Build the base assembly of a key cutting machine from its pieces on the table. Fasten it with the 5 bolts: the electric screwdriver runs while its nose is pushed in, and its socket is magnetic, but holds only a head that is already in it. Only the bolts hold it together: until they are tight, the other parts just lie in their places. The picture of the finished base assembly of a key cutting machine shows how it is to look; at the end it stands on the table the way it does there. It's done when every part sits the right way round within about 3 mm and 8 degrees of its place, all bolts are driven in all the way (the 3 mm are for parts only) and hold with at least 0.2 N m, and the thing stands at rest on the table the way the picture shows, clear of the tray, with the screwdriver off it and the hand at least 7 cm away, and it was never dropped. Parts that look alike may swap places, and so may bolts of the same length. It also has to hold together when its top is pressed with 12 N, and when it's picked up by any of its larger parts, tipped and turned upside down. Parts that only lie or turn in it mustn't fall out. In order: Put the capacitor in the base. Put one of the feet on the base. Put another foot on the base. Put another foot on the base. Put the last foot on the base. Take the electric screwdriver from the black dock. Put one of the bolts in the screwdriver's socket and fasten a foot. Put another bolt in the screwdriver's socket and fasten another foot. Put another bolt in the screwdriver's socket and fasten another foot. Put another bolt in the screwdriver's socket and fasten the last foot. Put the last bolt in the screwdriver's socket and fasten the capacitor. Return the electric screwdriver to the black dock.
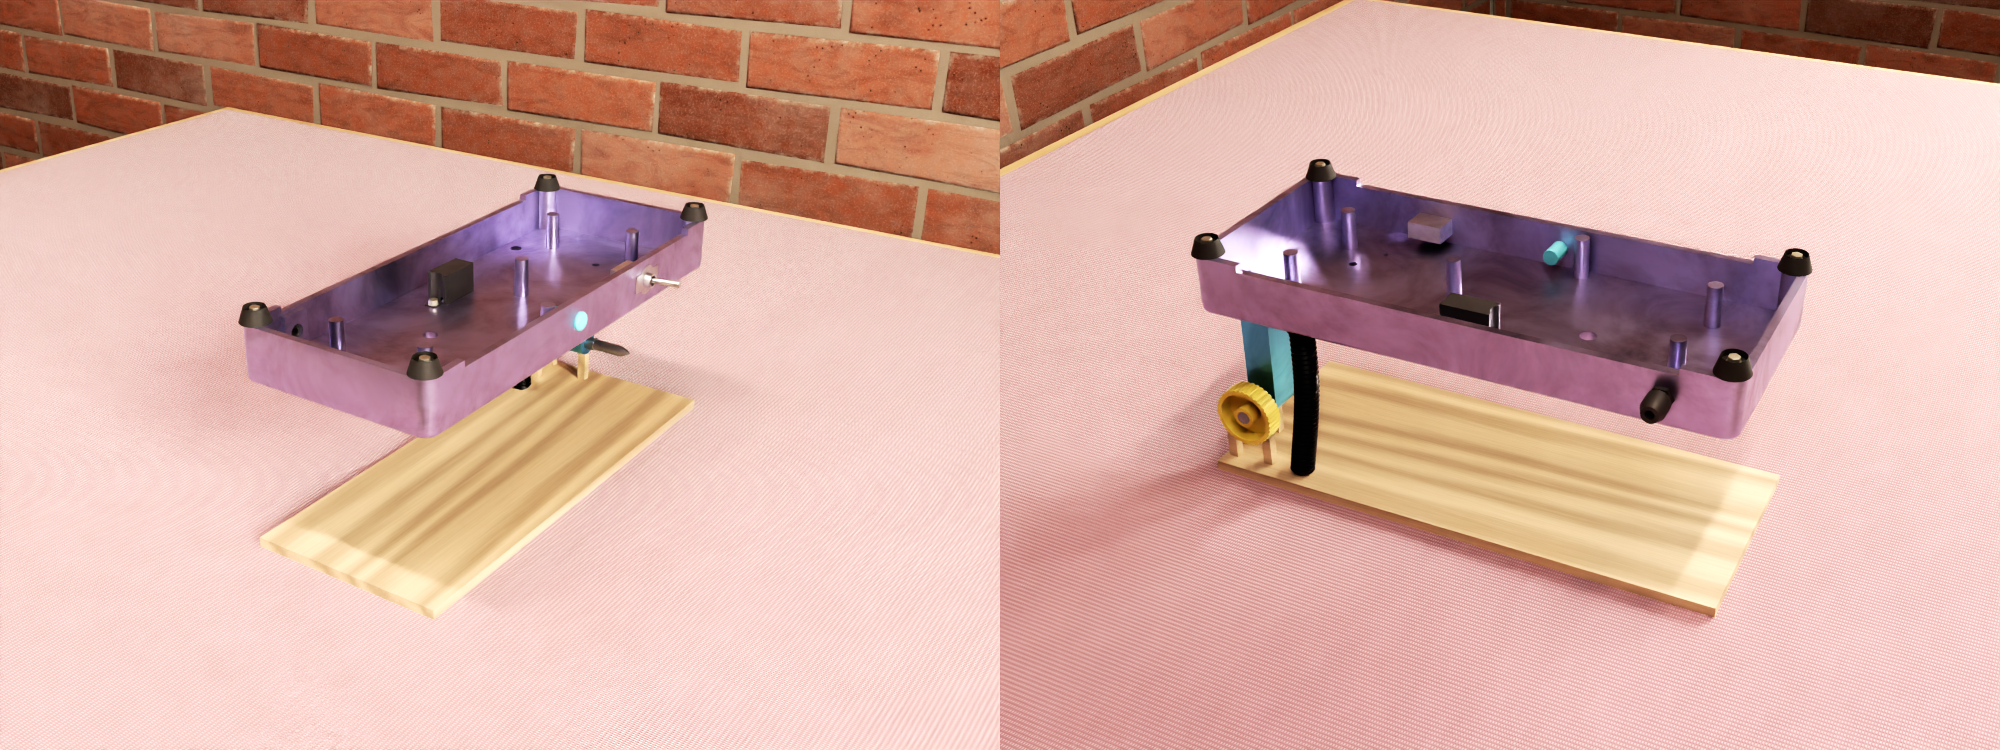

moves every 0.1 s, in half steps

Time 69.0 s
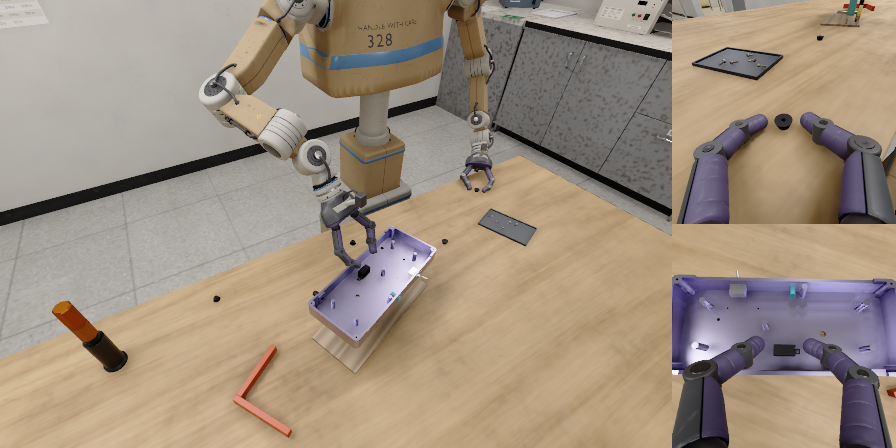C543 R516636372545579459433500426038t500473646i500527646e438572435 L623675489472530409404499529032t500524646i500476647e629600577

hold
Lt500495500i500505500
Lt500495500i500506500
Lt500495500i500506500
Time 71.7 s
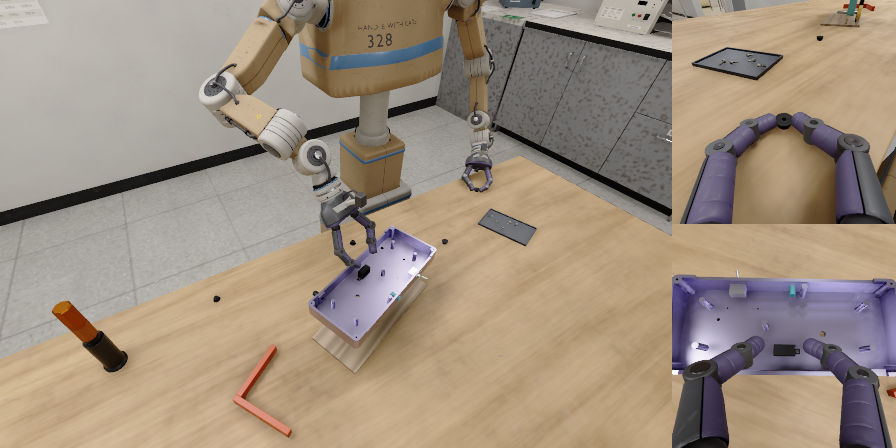C543 R516636372545579459433500426038t500473646i500527646e438572435 L623675489472530409404499529013t500515646i500486647e629600577

R513492523497496495500 L500492500i500506498
R528486545496492492500 L500482500499500497500
R542480564495488488500 L497474501497502495500t500496498i500506498
R554476580492486485500t500502500i500498500 L490464493490506484500
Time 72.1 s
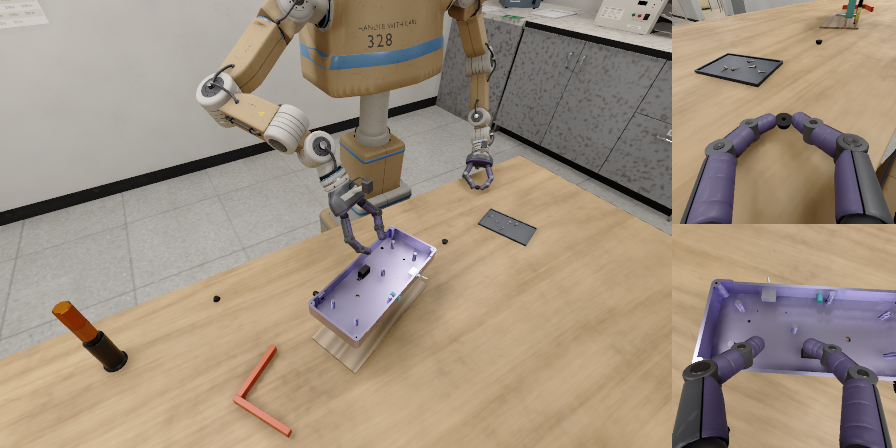C543 R523632382553575460438501421038t500473646i500527646e435573438 L623671489472530409405502530014t500515647i500485647e631598579

R560474589491484482500 L482454484481510469500i500505498
R560474589491484482500 L471452474474514452500t500496499
R558476588494484481500t500501500i500498500 L467454466468516437500
R559476591492482480500i500500501 L459452459461518424500
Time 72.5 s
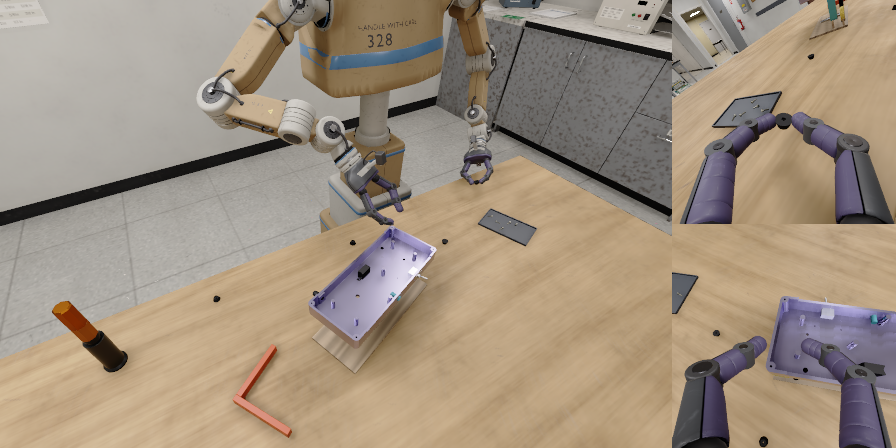C543 R536627401566565462447504415033t500475646i500525646e433578442 L616662483472522406416542535014t500515647i500485647e632597580

R557476590492484480500i500500501e498526525 L457450459459518419500
R556476587492484480500i500500501 L455448458456516416500
R555476585491486482500i500498499 L455450458456512416500
R556476586489486482500i500499499 L455450458458508417500
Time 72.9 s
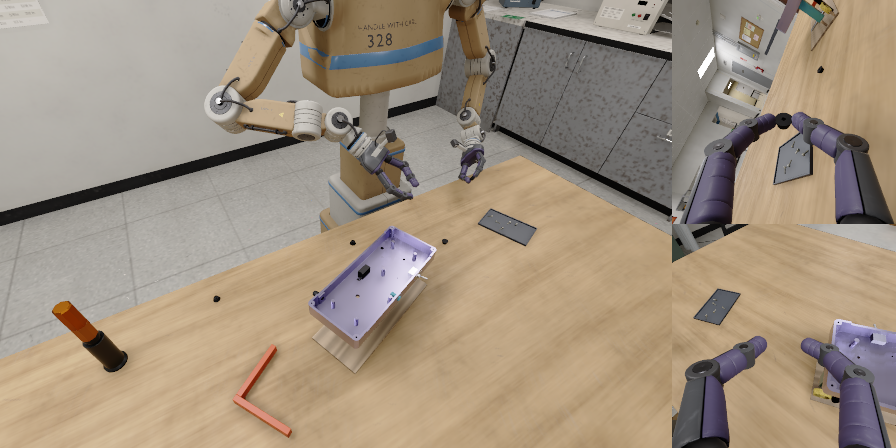C543 R549622418577554466457504410033t500475646i500524647e434584448 L606651474472509404460589520014t500515647i500485647e631599575

R556476586489486482500t500501500 L458454461461504420500
R559476591488486479500 L458454461459502418500
R560474589488486479500i500499500 L457452459459500418500e493512456
R559476584489486482500t500501500i500498500 L455450456458496415500
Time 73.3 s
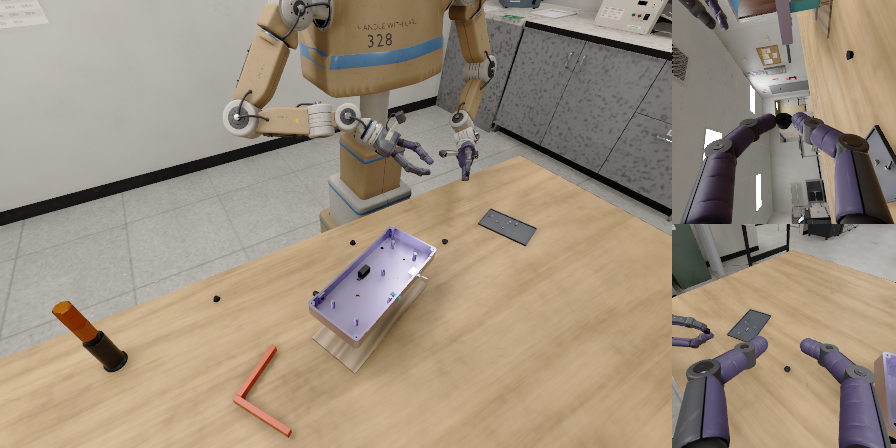C543 R561617437587540470467501406031t500476646i500524646e439595458 L597642465473497404518598492014t500515647i500485647e629602568

R554478579491488482500 L455450456458494415500
R539482561492492487500i500500501 L458452461459490419500
R525486540495494490500i500501500 L458454461460488422500i500505499
R512492523 L456452461461484420500
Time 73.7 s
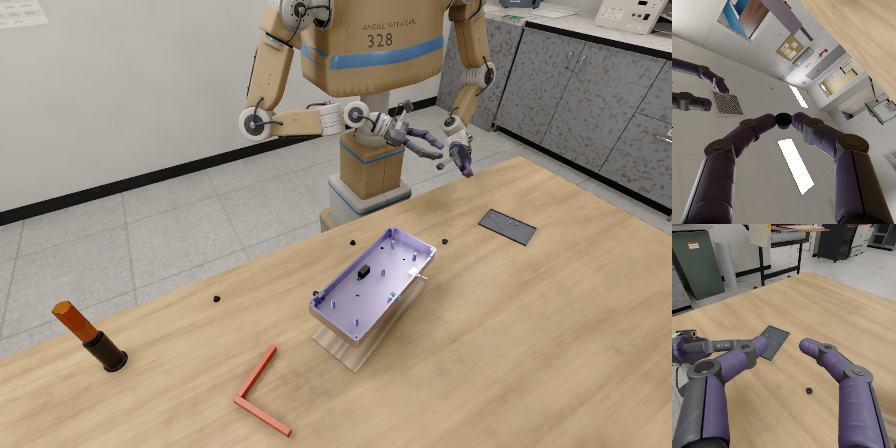C543 R569613448591531474472499404030t500477646i500523647e445602467 L588633457474484405568567470014t500515647i500485647e625604559

R504498508499498497500 L457454459461482418500
R499498502 L459454459462480423500t500497499
L463460465467480433500
L470468476474484450500
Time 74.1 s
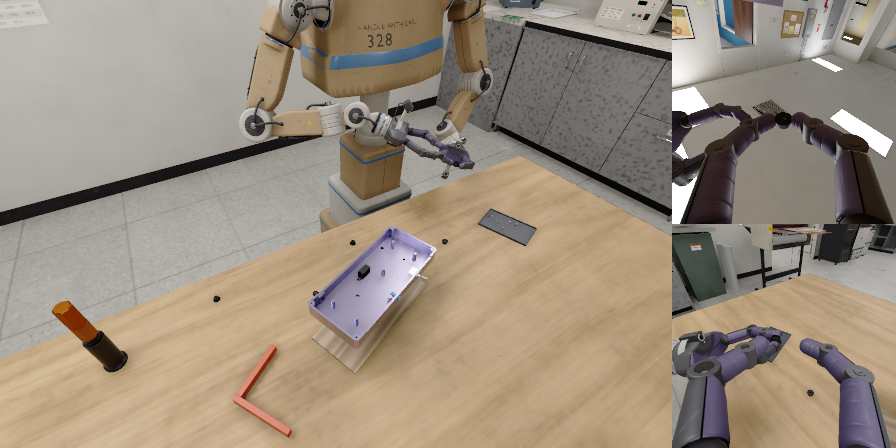C543 R570613448591531474473499404030t500477646i500523646e446603468 L580625449476472407595515471014t500515647i500485648e620606549

L480476485481488467500
L490486493491494482500
hold
L499496502
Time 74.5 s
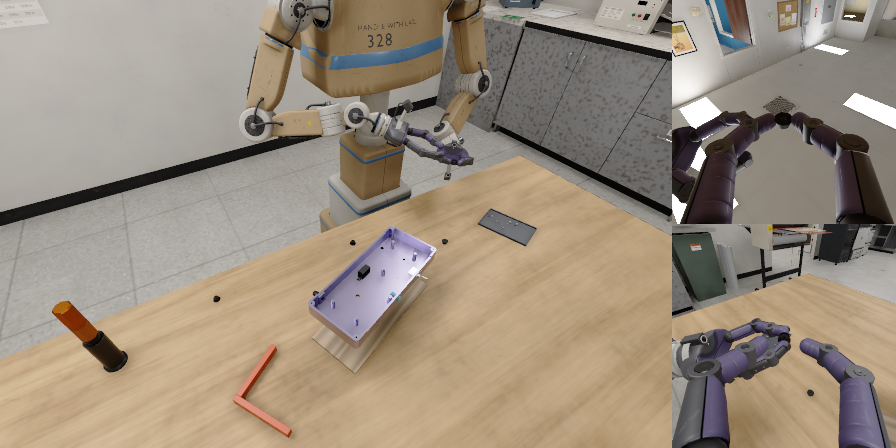C543 R570613448591531474473499404030t500477646i500523646e446603468 L578623447476469408597502474014t500515647i500485648e618606546

hold
hold
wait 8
R506502502
R515506499
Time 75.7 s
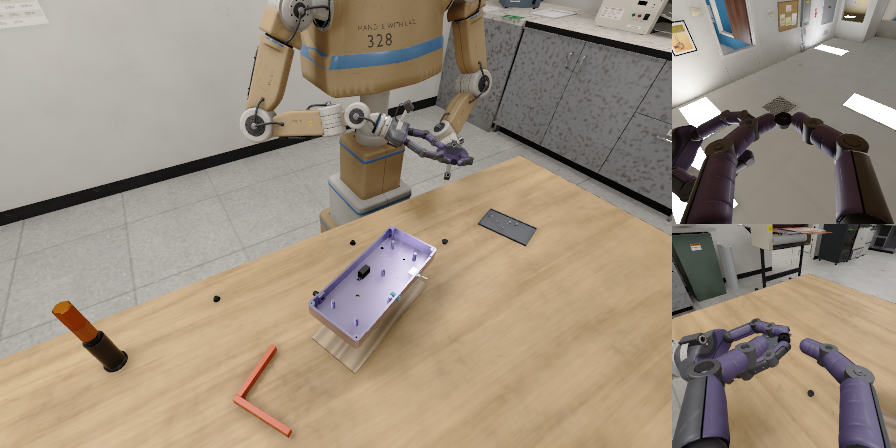C543 R570614448591531474473499404030t500477646i500523646e446603468 L578623447476470408597503474014t500515647i500485648e618606546

R525512495e526508492
R532516491 Li500506498
R532516491
R529514495
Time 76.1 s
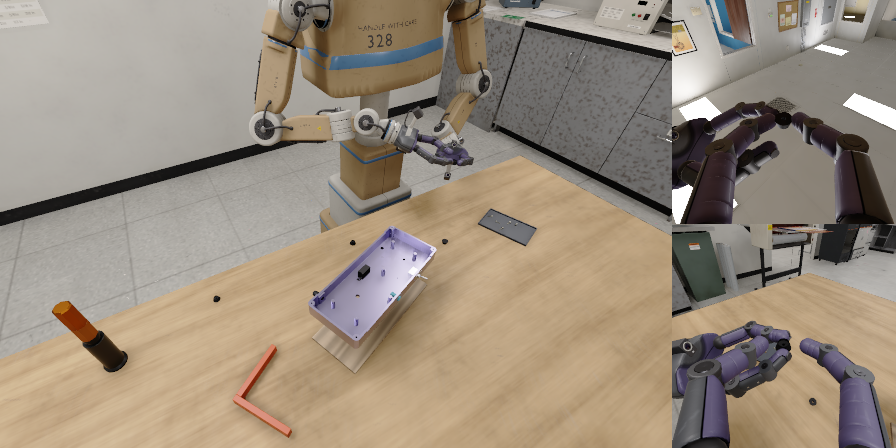C543 R577617446591531474473499404030t500477646i500523646e452605467 L578623447476470408597503474014t500515647i500485648e618606546

R520510498
R511506499
R504502499
hold
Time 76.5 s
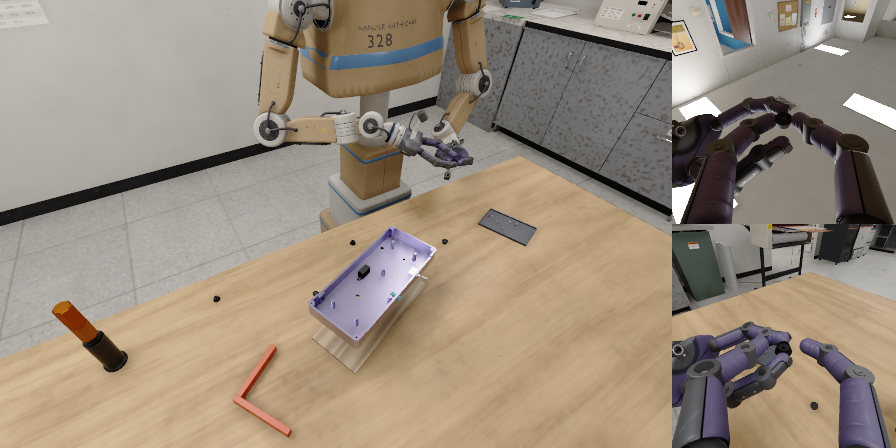C543 R579619445591531474473499404030t500477646i500523646e455606467 L578623447476470408597503474014t500515647i500485648e618606546

L499498502
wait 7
R499500502
R499502502
hold
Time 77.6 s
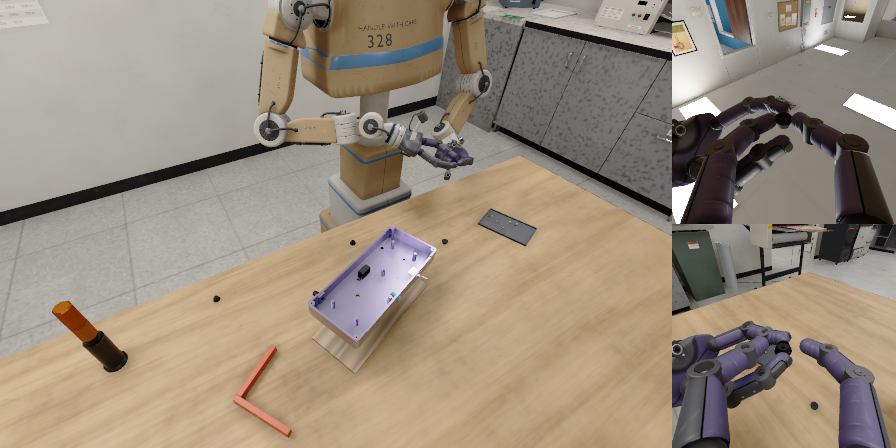C543 R579619445591531474473499404030t500477646i500523646e455606467 L578623447476470408597503474014t500515647i500485648e618606546

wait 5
R499498502t500504500i500496500
hold
Rt500504500i500496500
Rt500504500i500496500
Rt500504500i500496500
